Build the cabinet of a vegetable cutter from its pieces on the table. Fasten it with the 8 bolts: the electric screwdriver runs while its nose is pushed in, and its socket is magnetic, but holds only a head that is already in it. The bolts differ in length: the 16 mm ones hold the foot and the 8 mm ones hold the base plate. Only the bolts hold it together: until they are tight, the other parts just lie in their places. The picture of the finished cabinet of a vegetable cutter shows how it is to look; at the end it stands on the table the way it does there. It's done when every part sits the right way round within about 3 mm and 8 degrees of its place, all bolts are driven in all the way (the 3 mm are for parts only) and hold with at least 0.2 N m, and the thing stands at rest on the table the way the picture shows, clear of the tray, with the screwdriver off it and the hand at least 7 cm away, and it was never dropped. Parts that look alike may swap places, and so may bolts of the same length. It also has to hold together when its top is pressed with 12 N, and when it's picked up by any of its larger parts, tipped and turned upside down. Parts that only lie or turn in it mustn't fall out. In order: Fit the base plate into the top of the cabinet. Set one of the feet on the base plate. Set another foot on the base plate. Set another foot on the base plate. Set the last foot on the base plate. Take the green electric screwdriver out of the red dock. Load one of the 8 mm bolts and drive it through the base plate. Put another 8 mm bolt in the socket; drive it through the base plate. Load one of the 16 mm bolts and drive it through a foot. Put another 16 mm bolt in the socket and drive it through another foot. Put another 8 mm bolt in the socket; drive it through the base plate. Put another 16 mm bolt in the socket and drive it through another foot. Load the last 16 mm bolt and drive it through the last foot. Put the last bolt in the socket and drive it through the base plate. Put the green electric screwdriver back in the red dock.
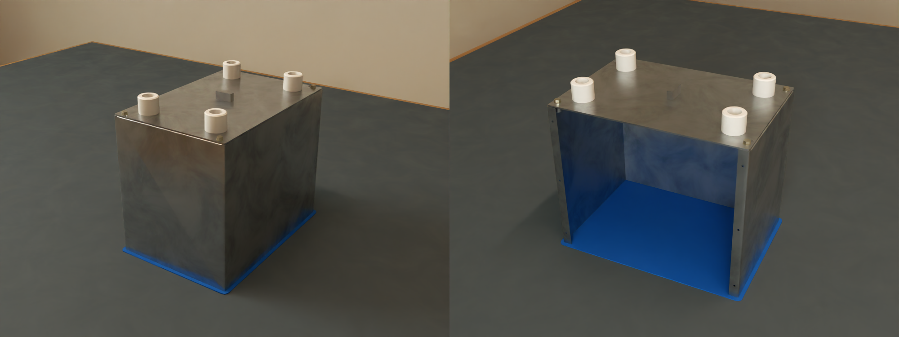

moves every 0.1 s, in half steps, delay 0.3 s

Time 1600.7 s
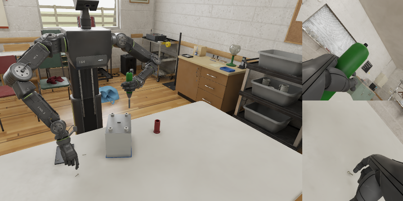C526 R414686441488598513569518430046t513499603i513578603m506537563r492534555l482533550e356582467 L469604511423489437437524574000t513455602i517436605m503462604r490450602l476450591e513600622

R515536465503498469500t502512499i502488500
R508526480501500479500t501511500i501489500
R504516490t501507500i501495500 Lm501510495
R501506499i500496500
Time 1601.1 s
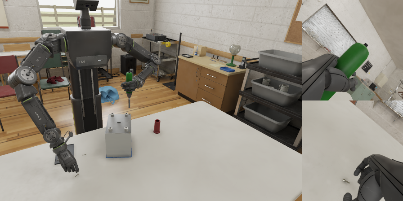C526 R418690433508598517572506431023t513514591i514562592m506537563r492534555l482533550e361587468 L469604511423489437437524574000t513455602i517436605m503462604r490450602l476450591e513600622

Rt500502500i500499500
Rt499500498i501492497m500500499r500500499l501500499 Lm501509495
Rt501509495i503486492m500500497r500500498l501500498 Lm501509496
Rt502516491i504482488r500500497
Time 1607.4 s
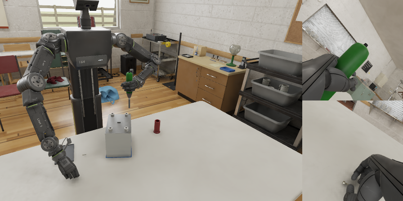C526 R420697431517597518572500430004t514527591i515551591m506536562r492534555l482533550e366594472 L469604511423489437437524574000t513455602i517436605m503462604r490450602l476450591e513600622

Lm502510495
hold
hold
hold
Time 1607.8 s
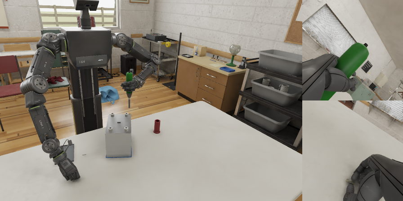C526 R420699431518597517571499430004t515527590i515551591m506536562r492534555l482533550e368598474 L469604511423489437437524574000t513455602i517436605m503462604r490450602l476450591e513600622

Lm502511494
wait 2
Ri500501501 Lm501510495
Rt500501502
hold
Rt499501502 Lm501509496
hold
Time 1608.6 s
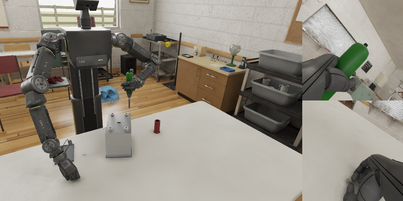C526 R420699431518597517571499430004t515527590i515551591m506536562r492534555l482533550e368598474 L469604511423489437437524574000t513455602i517436605m503462604r490450602l476450591e513600622

Ri499501500
Lm502513492
Lm503514492
Lm502513493
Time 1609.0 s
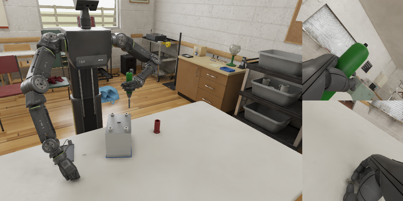C526 R420699431518597517571499430004t515527590i515551592m506536562r492534555l482533550e368598474 L469604511423489437437524574000t513455602i517436605m503462605r490450602l476450591e513600622

Lm501510495
hold
Lm501510495
Ri500499500
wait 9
Rt498501502
hold
hold
hold
Rt499501501
hold
hold
Rt499502501i500497500
Rt500501499i500498499
Rt501504498i501496498m500500498r500500498l500500498
Rt501506497i501495497m500500497
Rt500505498r500500497l501500498
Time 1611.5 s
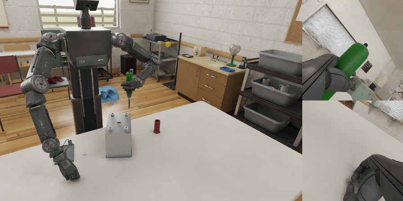C526 R420699431518597517571499430003t514528591i515551592m506536562r492534555l482533550e368598474 L469604511423489437437524574000t514455602i517436605m504462605r490450602l476450591e513600622

R500500503500500500500t500504499m500500497l501500498
Ri500498500m500500497r500500498
Rt500502500r500500498l500500498
Rt500502500m500500497r500500498l500500498
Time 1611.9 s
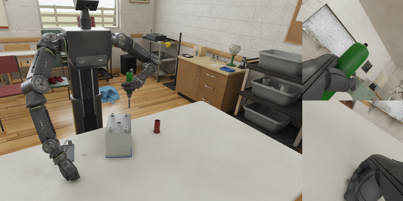C526 R420700431517597517571500430000t516532588i516545589m506536559r492534553l482533548e368598474 L469604511423489437437524574000t514455602i517436605m504462605r490450602l476450591e513600622

Rt500503500i500498500r500500498 Ll502501500
Ri500497499m500500498r500500498l500500498
Rm500501498r500501498l500501498
Rt500504499 Ll501501499
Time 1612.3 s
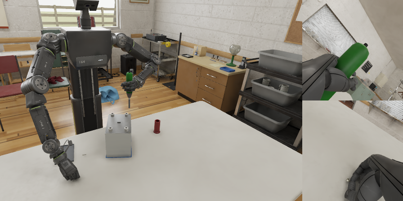C526 R420700431517597517571500430000t515533588i516545590m506537557r492534551l483533546e368598474 L469604511423489437437524574000t514455602i517436605m504462605r490450602l476450591e513600622

Ri501496498
Rr499501499l500501499
Rm500500499 Ll500499500
hold
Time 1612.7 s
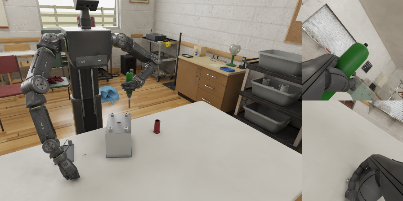C526 R420700431517597517571500430000t515533589i516545590m506537553r492534548l482534544e368598474 L469604511423489437437524574000t514455602i517436605m504462605r490450602l477450591e513600622

Rr500501499l500501500
R499498501
R499494501
R499488501
R500480503
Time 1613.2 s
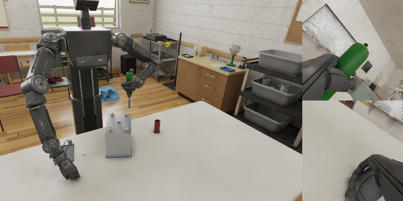C526 R420700431517597517571500430000t515533589i516545590m506538553r491535547l482535543e368598474 L469604511423489437437524574000t514455602i517436605m504462605r490450602l477449591e513600622

R499472504
R499470504
R497474503
R499482501
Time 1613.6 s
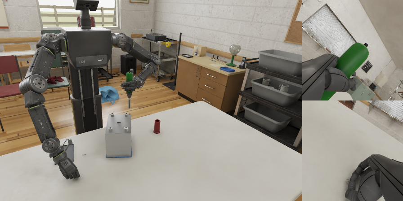C526 R421698431517597517571500430000t515534589i516545591m506537552r492536547l482535543e367597473 L469604511423489437437524574000t514455602i517436605m504462605r490450602l477449591e513600622

Lm501511494
Rt501503499
hold
hold
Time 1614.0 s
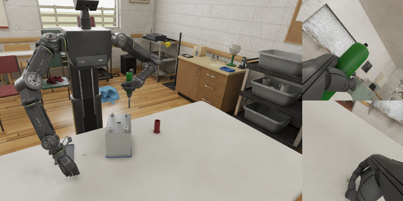C526 R420694431517597517571500430000t515534589i516545591m506537552r492536547l482535543e364593471 L469604511423489437437524574000t514455602i517436605m504462605r490450602l477448591e513600622

Rt501504498
hold
hold
hold
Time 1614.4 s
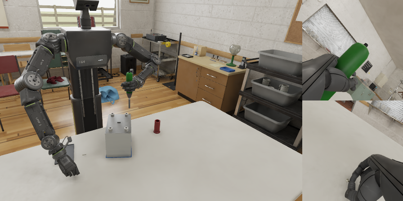C526 R420694431517597517571500430000t515534589i516545591m506537552r492536547l482535543e363593471 L469604511423489437437524574000t514455602i517436605m504462604r490450602l477448591e513600622

R500494503
R499490504503500497500 Ll499500500
R499482504507500493500
R499474507515498487500e504484493
R500464508522498480500 Ll501501500
R502456516531496474500
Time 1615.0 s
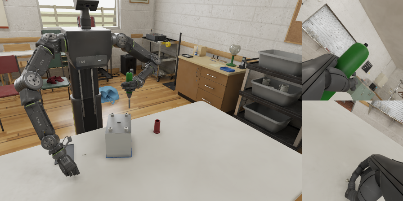C526 R421694431518597517571500430000t515534589i516545591m506537552r492536547l482535543e363593471 L469604511423489437437524574000t514455602i517436605m504462604r490450602l477448591e513600622

R502448524535496470500e487484493
R503442534539494469500e473488496 L497496500
R506436540538496467500 L494494497499502499500
R509432545538496467500e459494502 L487490487499504499500
